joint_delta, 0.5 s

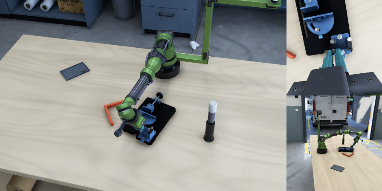R joints -8 69 -41 35 -11 136 133, 520 -4 91, -38 12 -92, 29 96 0, 11. Camera 1487 334 1287, -68 -22 -70, -26 97 -5

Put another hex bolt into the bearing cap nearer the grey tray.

R486492492519511469514489
